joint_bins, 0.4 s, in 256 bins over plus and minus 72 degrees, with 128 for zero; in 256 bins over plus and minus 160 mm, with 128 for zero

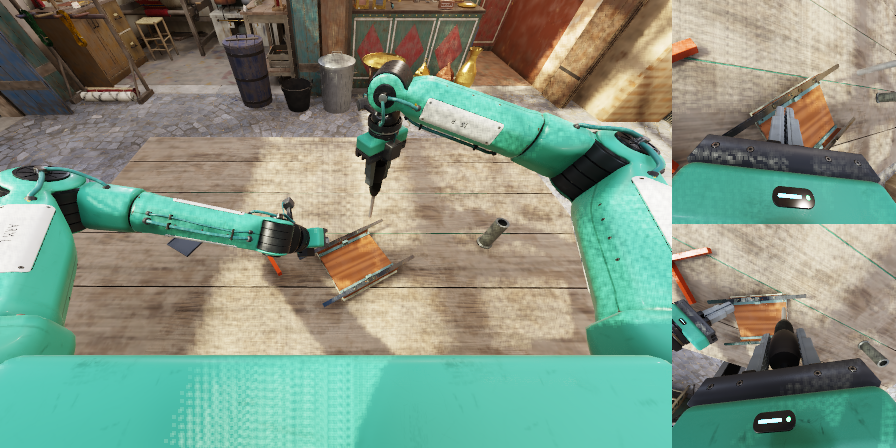R joints 86 29 -79 98 -92 101 32, 587 -102 267, -2 -2 -100, 59 -81 0, 37. L joints 81 37 -113 121 29 -46 -73, 514 35 83, 45 -46 -76, -18 -88 43, 2. Torso joints 637. Base. Head 0 52. Camera 132 0 660, 61 0 -79, 0 -100 0

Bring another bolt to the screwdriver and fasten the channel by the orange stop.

128 128 128 128 128 128 128 65 120 146 142 126 155 126 164 19 128 128 128 128 128 128
